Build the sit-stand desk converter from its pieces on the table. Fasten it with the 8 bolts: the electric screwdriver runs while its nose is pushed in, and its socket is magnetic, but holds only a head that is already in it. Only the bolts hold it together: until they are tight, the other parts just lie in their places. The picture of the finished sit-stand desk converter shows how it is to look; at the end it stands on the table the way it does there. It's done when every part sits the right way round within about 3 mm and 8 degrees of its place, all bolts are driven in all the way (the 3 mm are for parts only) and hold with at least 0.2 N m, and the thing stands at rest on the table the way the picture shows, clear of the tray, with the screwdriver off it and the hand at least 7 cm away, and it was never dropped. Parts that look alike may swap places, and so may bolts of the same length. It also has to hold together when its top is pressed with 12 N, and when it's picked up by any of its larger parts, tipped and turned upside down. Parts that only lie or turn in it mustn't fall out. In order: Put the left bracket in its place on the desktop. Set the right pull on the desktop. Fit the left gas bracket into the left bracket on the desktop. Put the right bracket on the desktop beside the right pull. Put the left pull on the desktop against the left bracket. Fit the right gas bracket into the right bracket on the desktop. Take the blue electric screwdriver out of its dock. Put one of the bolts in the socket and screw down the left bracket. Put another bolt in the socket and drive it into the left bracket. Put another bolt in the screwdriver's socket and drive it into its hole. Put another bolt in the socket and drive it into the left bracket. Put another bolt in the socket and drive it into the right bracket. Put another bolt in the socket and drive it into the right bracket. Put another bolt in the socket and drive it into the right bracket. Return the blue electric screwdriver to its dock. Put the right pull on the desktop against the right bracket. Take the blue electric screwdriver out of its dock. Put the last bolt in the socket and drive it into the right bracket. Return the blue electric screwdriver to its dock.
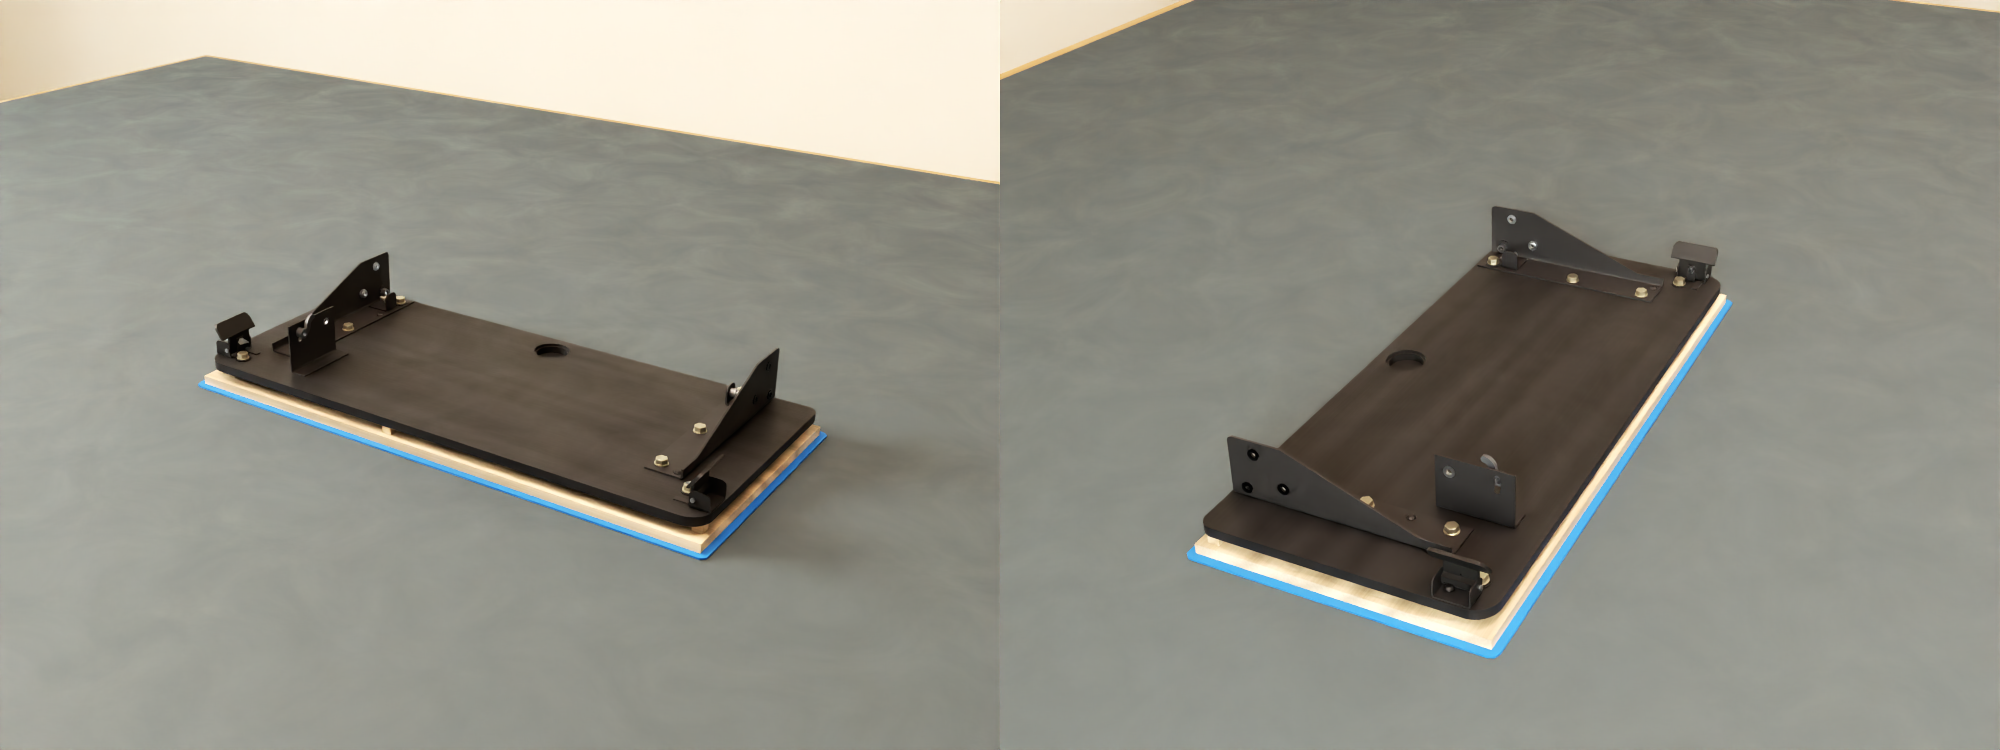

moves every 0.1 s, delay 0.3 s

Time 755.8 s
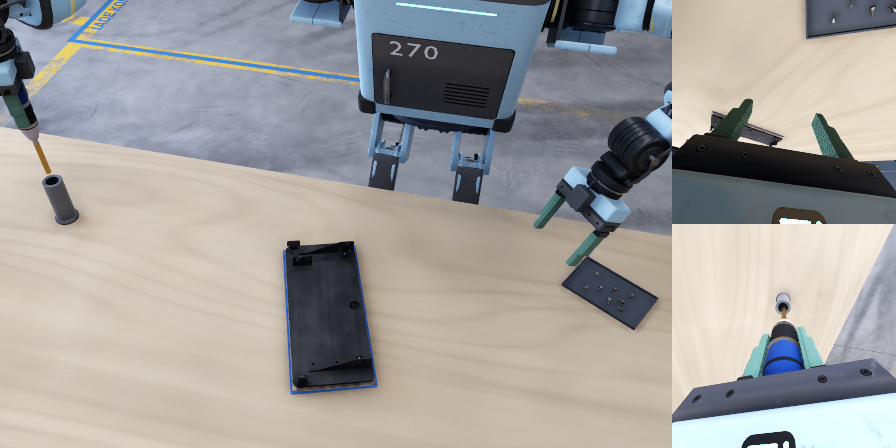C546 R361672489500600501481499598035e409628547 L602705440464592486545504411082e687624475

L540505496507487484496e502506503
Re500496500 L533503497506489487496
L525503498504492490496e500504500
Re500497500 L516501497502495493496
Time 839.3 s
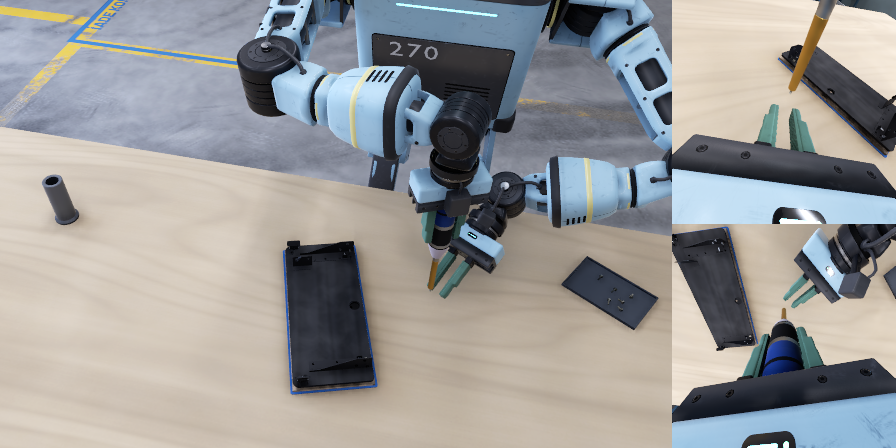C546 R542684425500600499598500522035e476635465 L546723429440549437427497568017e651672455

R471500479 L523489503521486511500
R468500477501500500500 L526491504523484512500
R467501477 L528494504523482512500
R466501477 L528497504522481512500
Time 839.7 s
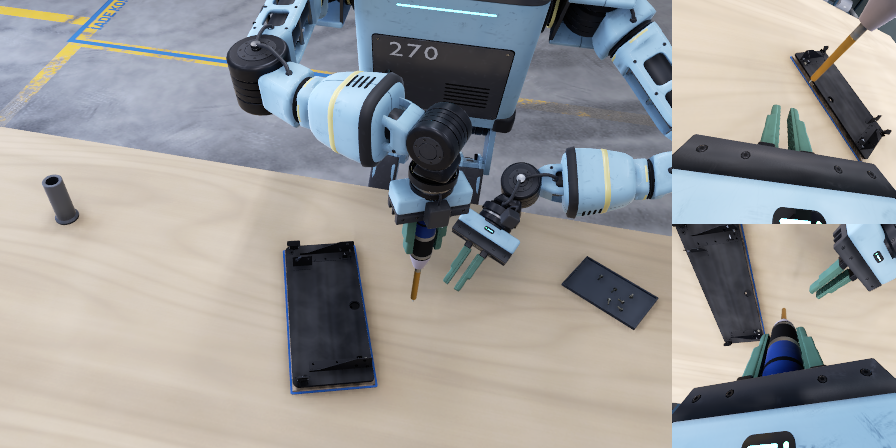C546 R533684419500600499598500522035e472635466 L553719429443555439419474553012e657668456

R465502476 L527498503522481512500
R466503477 L528499503522480511500
R469504479 L528501503522479510500
R473506482 L528502503521479509500
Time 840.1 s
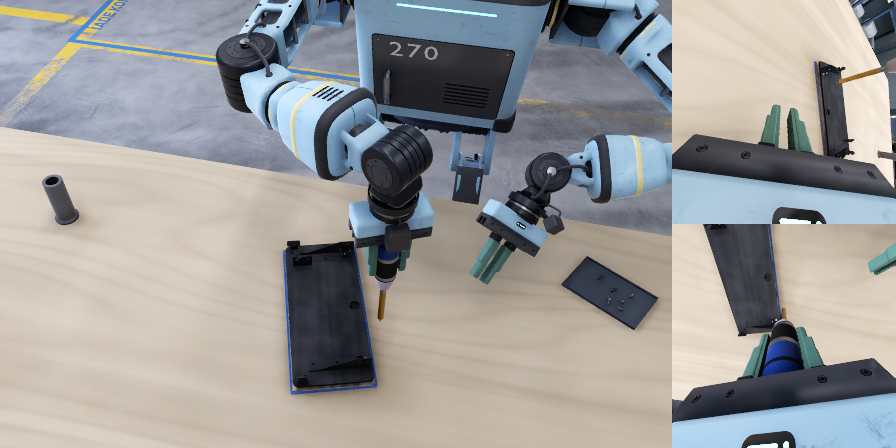C546 R518685409500600501598500522035e468635467 L566717431447565445417446516012e668663462

R479509486 L528501503521478509500
R486511491500500500500 L528501503520477509500
R493511495 L528502503519477508500
R497509498 L528502503519477507500
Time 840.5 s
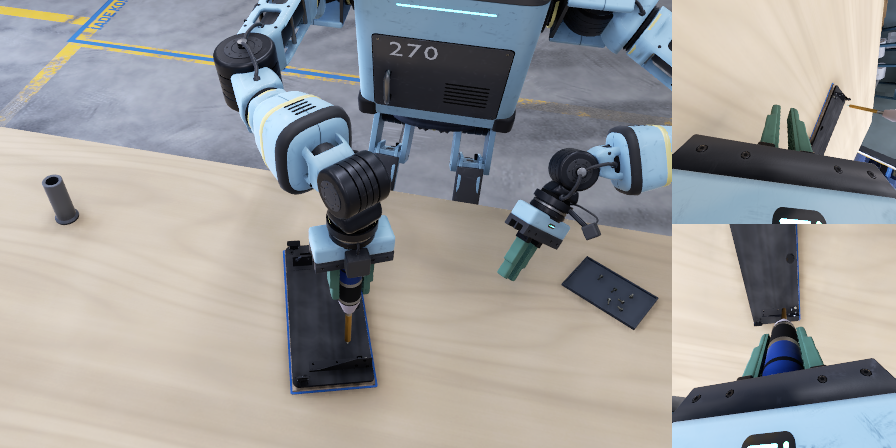C546 R504689399500600501598500522035e467635467 L579717432454576454431437464012e678656470

R499507499 L527502503519476507500
R500504500 L528502503518475506500
R500501500 L528501503518474505500
L528501503518474504500
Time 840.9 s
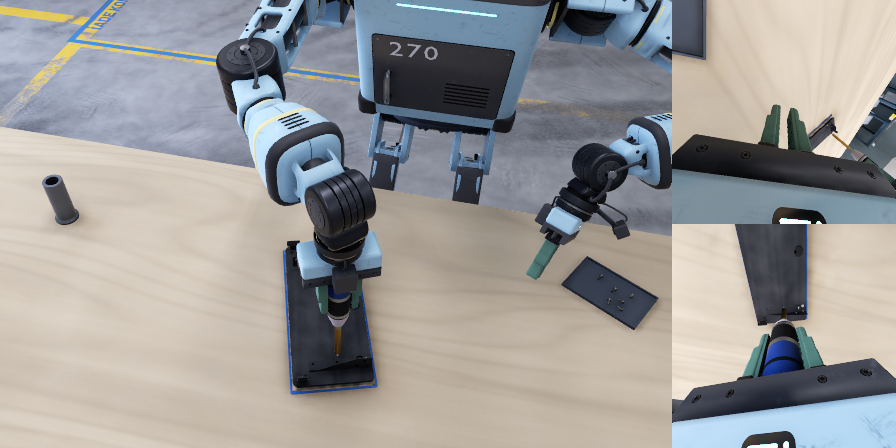C546 R501693398500600501598500522035e468637467 L592718434460583462459446426012e685651476

L528502502517474504500
L528504502516473504500
L528506504515473503500
L528509504515473501500
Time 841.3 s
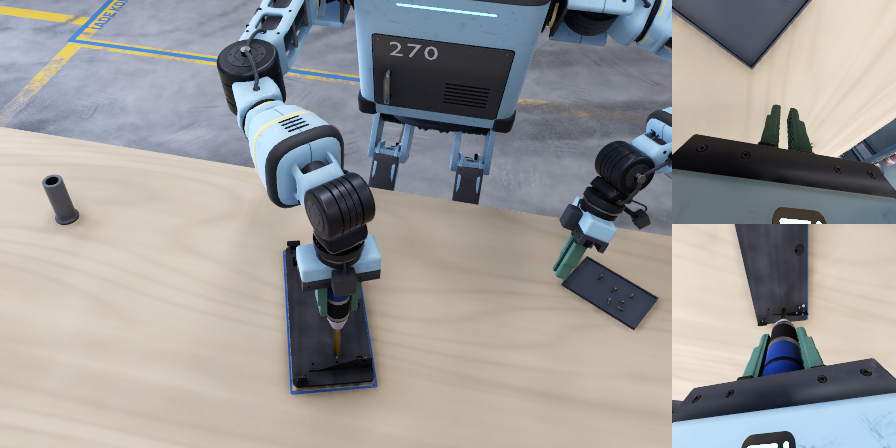C546 R501694398500600500598500522035e468638467 L603718435467589470492465407012e688646480

L527511504514473501500
L523512503511476501500
L519511503509481500500
L513509502507486500500
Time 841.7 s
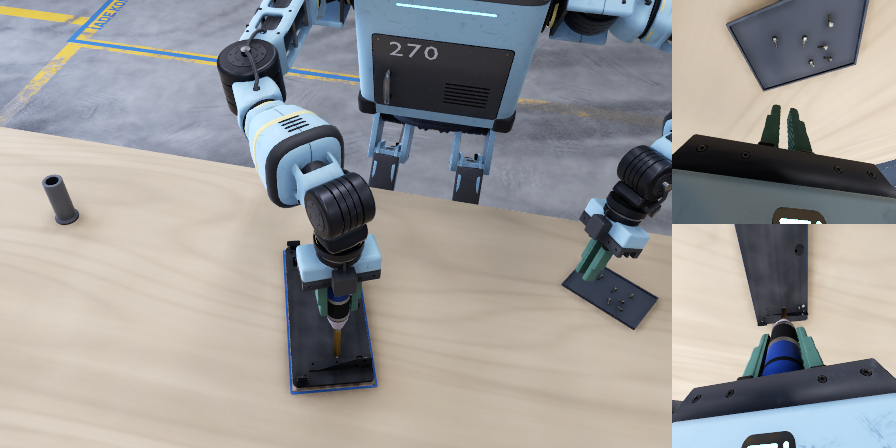C546 R501694398500600500598500522035e468638467 L615721436474594479533488406012e691642485

L509506501504491500500
L504504501502496500500
hold
L500500500
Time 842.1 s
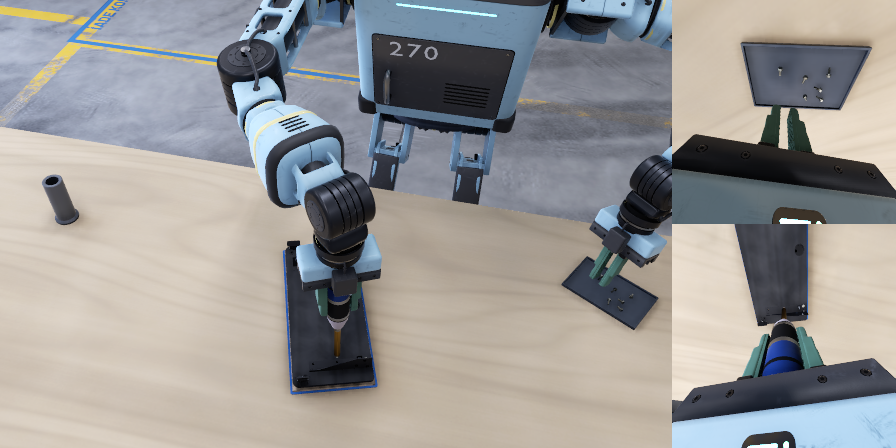C546 R501694398500600501598500522035e468638467 L623726437479596484557499418012e692641486

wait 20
R500500500
R500502500
R501504500
R501505500
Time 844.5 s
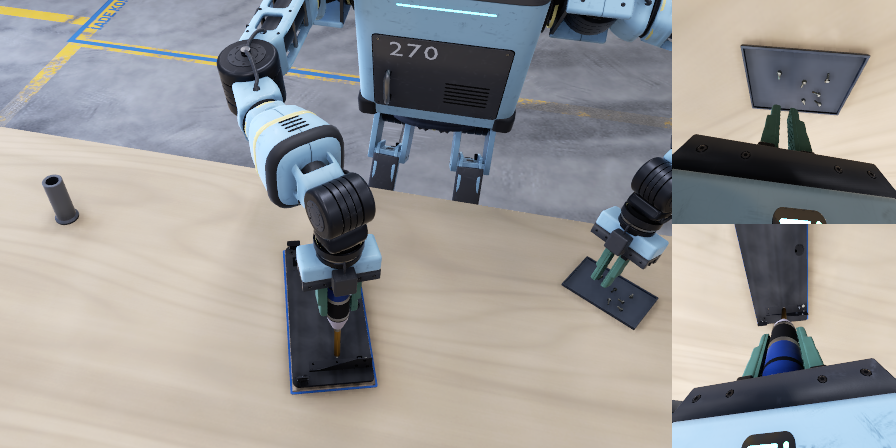C546 R501694398500600501598500522035e468638467 L623726437479597485559500419012e692641486

R500505500
R500504500
R500503499
R500502499
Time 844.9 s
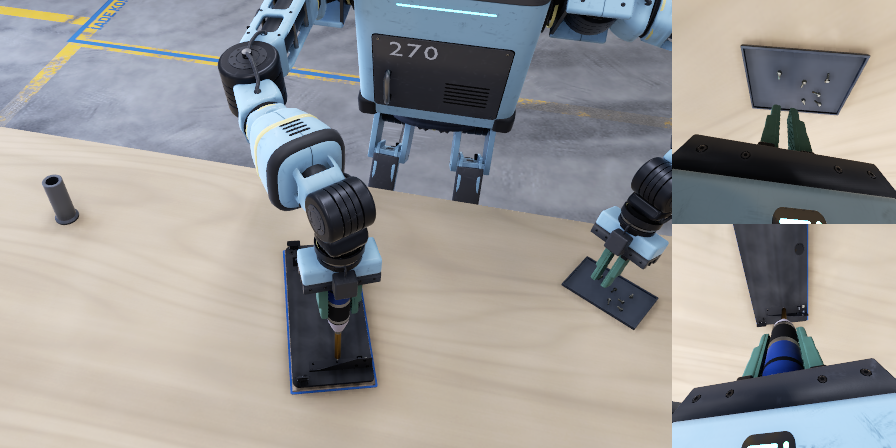C546 R502696398500600501598500522035e468639467 L623726437479597485559500419012e692641486

hold
R501500501
hold
R500500501
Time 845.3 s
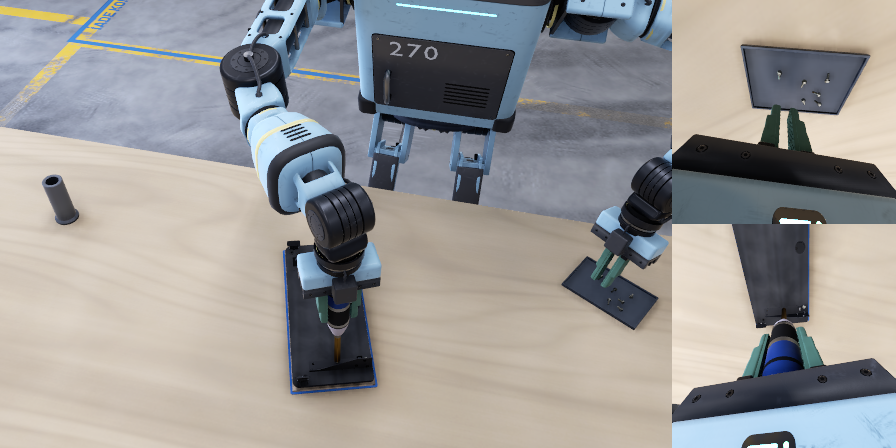C546 R502698398500600501598500522035e469640467 L623726437479597485559500419012e692641486

hold
R499500501
hold
R499500499
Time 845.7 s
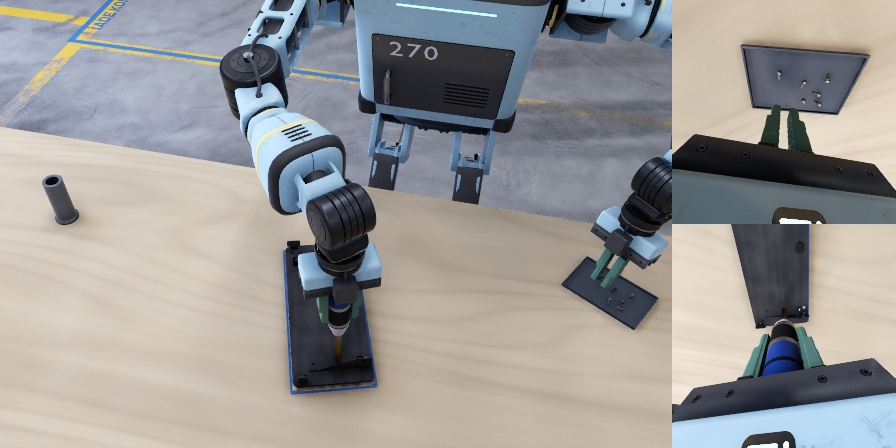C546 R502698398500600500598500522035e469640467 L623726437479597485559500419012e692641486

hold
R500500499
R501499499
hold
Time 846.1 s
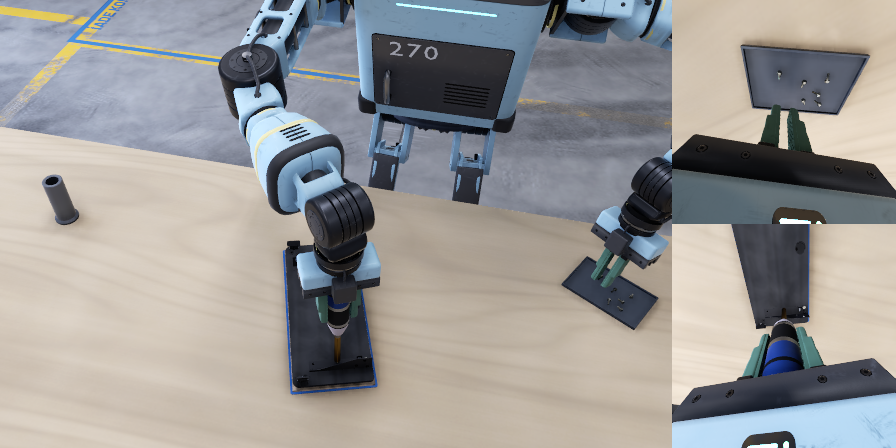C546 R501698398500600501598500522035e468640467 L623726437479597485559500419012e692641486

R501499500
R501499501
hold
R500500501
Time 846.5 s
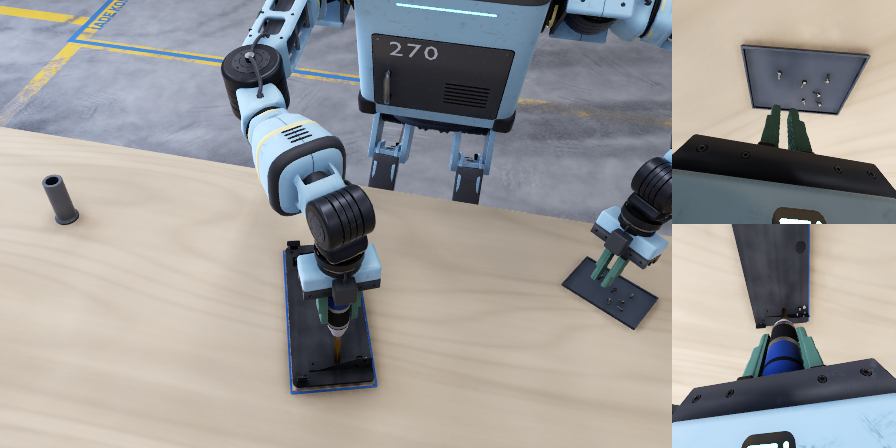C546 R502698397500600501598500522035e469640467 L623726437479597485559500419012e692641486

R500500502
R499500501
hold
hold
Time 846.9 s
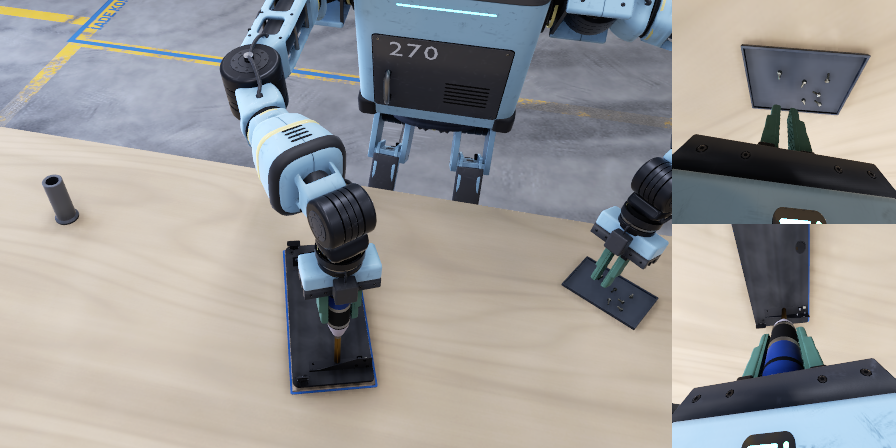C546 R502698398500600500598500522035e468640468 L623726437479597485559500419012e692641486

R501500500
hold
hold
hold
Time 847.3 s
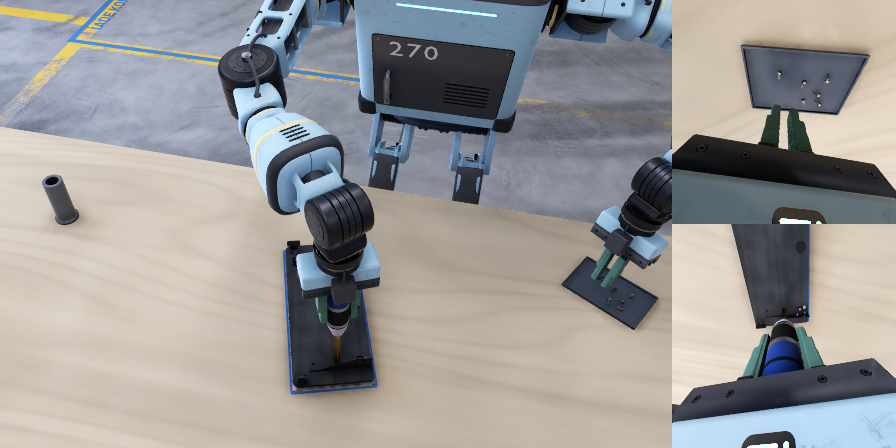C546 R501698398500600500598500522035e468640467 L623726437479597485559500419012e692641486

hold
hold
hold
hold
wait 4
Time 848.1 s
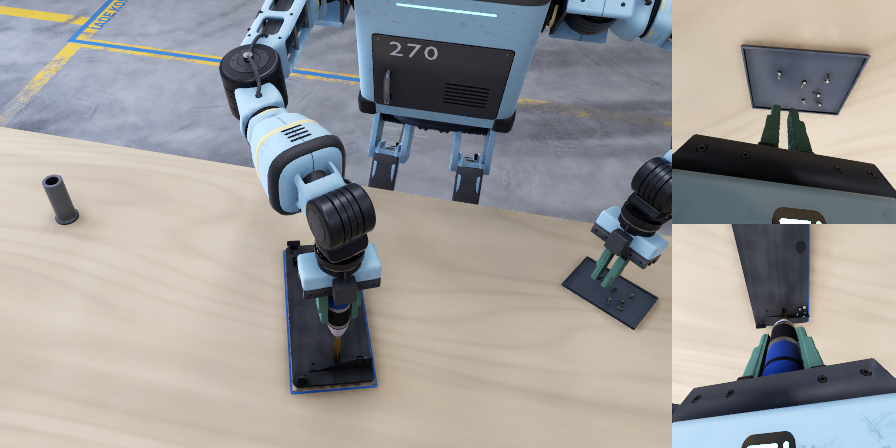C546 R502698398500600500598500522035e469640467 L623726437479597485559500419012e692641486

hold
hold
hold
hold
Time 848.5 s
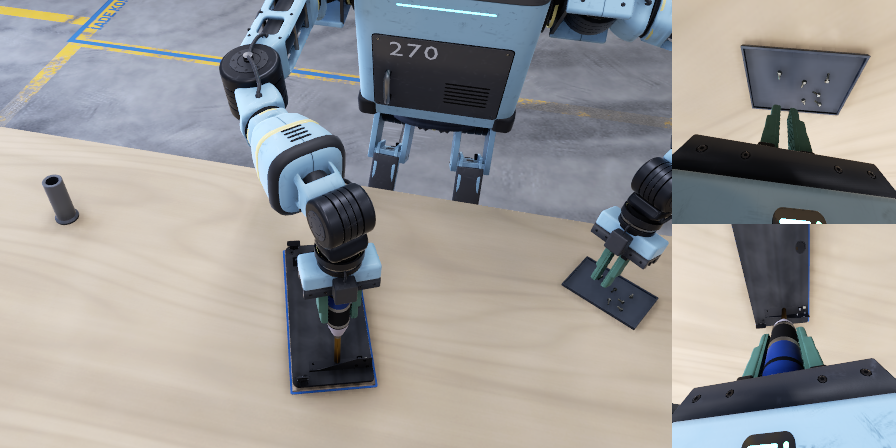C546 R502698398500600500598500522035e469640467 L623726437479597485559500419012e692641486

hold
hold
hold
hold
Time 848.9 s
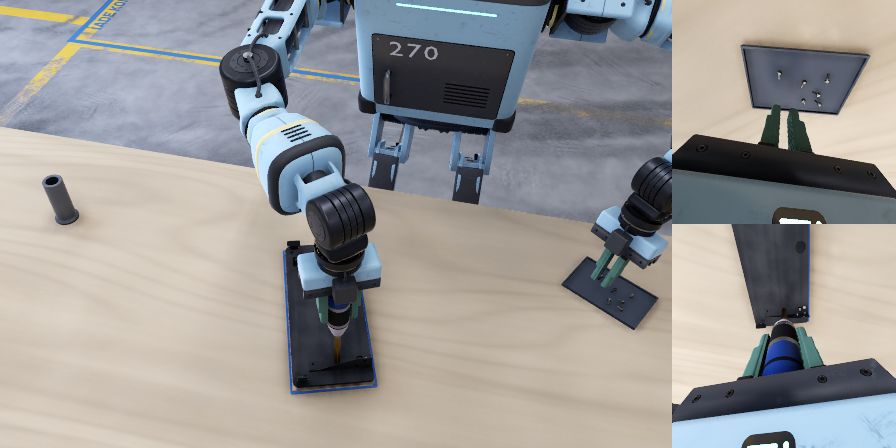C546 R502698398500600500598500522035e469640467 L623726437479597485559500419012e692641486

hold
hold
hold
hold
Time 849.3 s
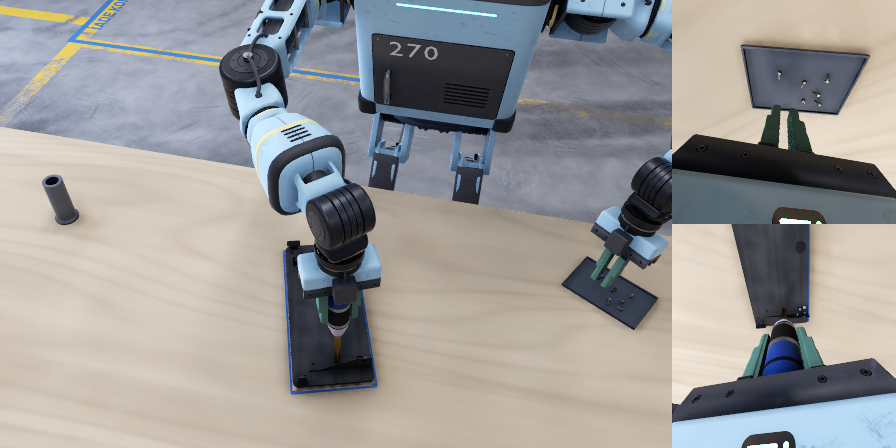C546 R502698398500600500598500522035e469640467 L623726437479597485559500419012e692641486

R500501500
R500502500
R500503500
R500504500
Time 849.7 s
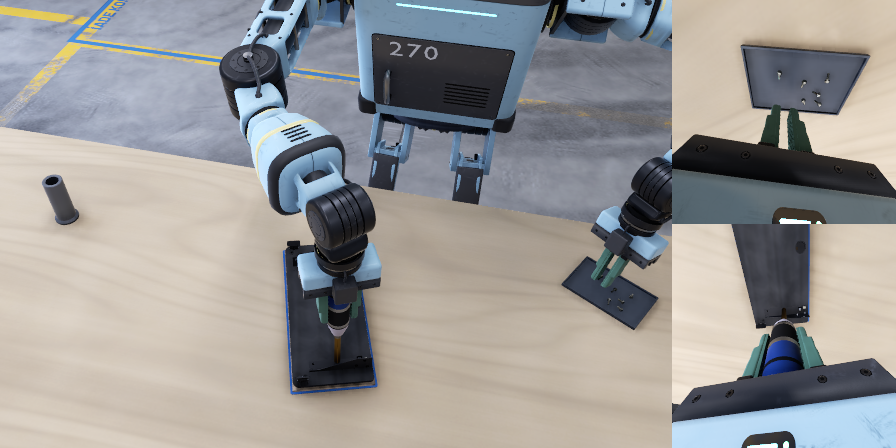C546 R502698398500600500598500522035e469640467 L623726437479597485559500419012e692641486

R500504500
hold
R500504500
hold
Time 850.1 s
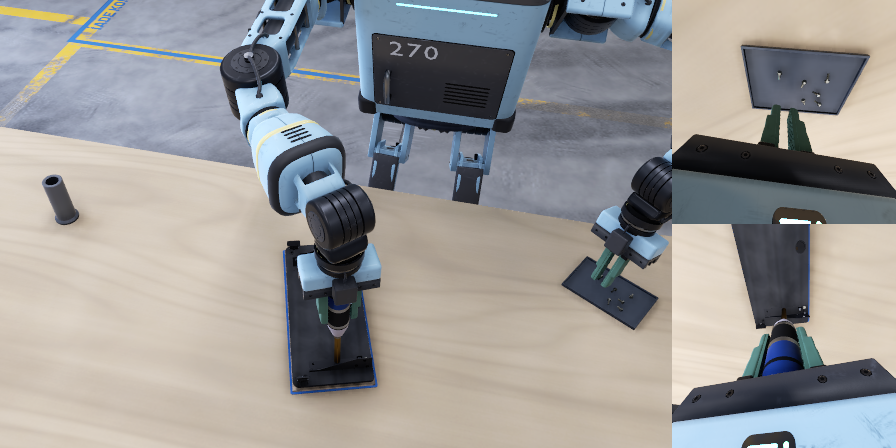C546 R502699398500600500598500522035e469640467 L623726437479597485559500419012e692641486

R500504500
R500504500
hold
R500504500
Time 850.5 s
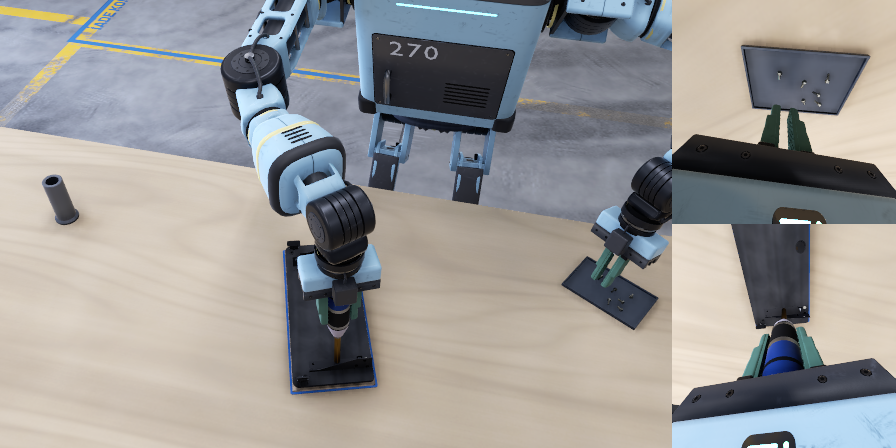C546 R502699398500600500598500522035e469640467 L623726437479597485559500419012e692641486

R500505500
hold
hold
hold
